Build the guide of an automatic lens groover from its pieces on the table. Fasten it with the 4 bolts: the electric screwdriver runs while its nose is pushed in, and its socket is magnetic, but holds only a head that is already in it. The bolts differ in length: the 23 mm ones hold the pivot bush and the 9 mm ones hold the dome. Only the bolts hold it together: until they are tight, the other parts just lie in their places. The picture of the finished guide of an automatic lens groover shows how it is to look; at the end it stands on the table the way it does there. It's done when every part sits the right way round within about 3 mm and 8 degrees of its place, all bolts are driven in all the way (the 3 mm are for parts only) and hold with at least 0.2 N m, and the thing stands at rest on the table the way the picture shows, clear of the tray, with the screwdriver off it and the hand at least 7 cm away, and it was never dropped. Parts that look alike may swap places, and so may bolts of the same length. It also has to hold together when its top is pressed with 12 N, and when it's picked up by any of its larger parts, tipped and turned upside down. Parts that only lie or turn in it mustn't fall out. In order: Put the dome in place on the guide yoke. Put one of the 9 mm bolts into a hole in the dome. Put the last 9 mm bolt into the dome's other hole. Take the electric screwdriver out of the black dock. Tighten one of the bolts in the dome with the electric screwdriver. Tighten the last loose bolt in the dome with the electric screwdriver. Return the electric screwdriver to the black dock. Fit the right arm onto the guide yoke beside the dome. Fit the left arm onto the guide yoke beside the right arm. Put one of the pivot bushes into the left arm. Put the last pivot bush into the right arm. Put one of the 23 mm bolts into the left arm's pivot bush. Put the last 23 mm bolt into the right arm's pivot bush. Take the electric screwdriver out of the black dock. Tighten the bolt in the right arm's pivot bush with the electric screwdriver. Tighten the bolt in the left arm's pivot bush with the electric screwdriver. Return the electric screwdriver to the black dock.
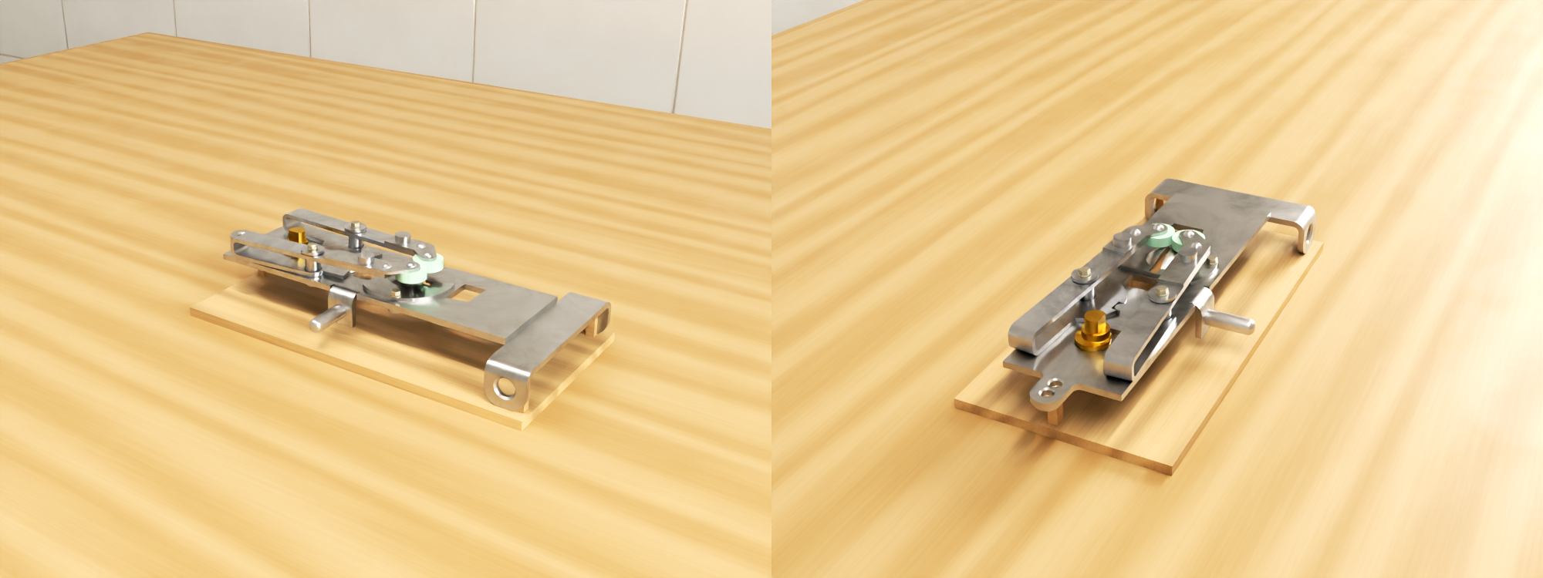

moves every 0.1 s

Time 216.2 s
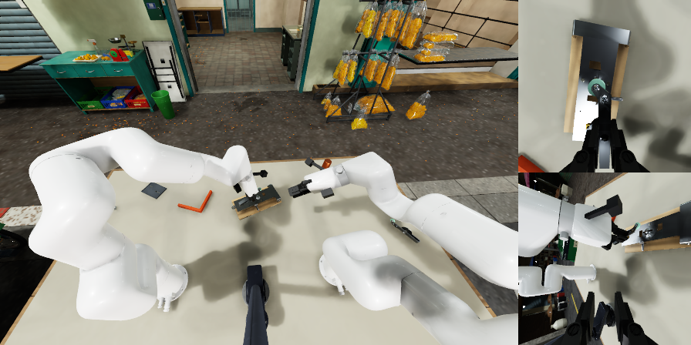C549 R539633341418557495553580527026e596581239 L493673362510599500555495417014e431560290

R551487503495504472500 L500524498500505511500
R551490514495505472500 L499522500500503506500
R548493523496505473500 L500517500
R545496532497505473500 L500513500
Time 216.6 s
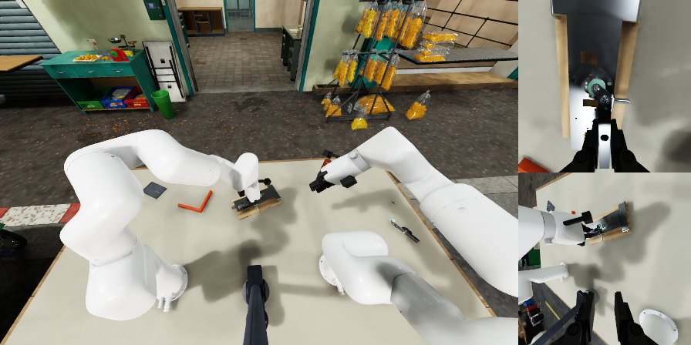C549 R560630346444583497581556518026e588577242 L494682361499600500551500414014e439563294

R541498539497506473500 L500509499
R535500544498507473500 L500504500
R530500546499507473500
R524501543500506476500
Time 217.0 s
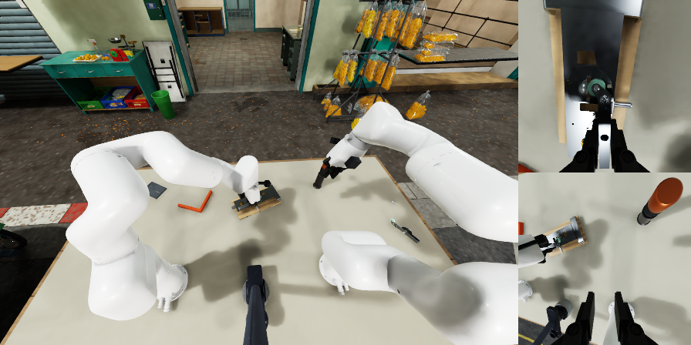C549 R575629363477597499597523507026e583566257 L494685361499600500551500414014e440563294

R517501538501505481500
R510501528501503486500
R505501519500502491500 L500500500
R503501511500501495500
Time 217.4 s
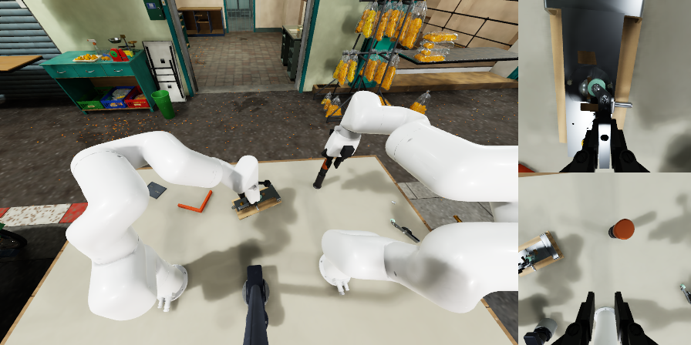C549 R581629375498600500600502502026e581562268 L494685361499600500551500414014e440563294

hold
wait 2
R499500500
hold
hold
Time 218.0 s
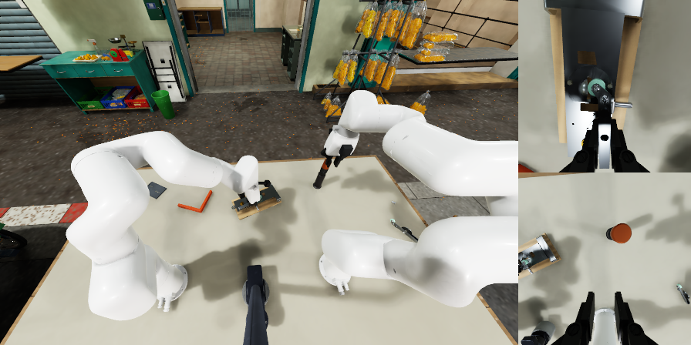C549 R581630376499600500600501502026e581561269 L494685361499600500551500414014e440563294

hold
hold
hold
hold
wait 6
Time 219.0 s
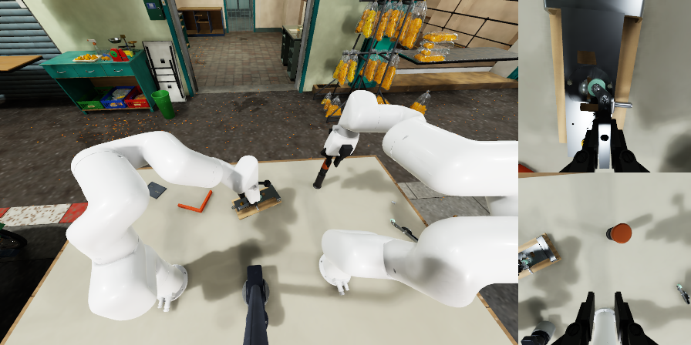C549 R581630376499600500600501502026e581561269 L494685361499600500551500414014e440563294

hold
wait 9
L500500500
L500502500e503501497
L500503500501500500500
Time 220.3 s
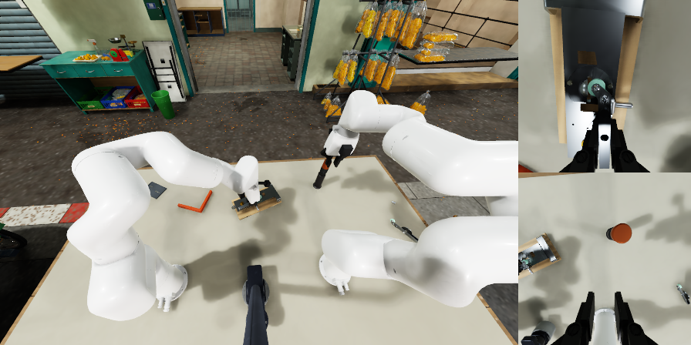C549 R581630376499600500600501502026e581561269 L494685361500600500551500414014e441563294

L500503500
L500502501
hold
hold
L500500500
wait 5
